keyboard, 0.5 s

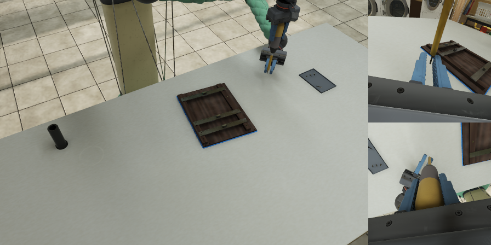R 357 673 1021, -1 100 1, -94 0 -35, 35. L 363 850 1030, -36 9 -93, -93 -1 36, 13. Base. Camera 966, -1 76 65, 100 1 0

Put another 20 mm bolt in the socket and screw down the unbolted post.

R> a2 r3 s3 x10 L> d6 r3 w12
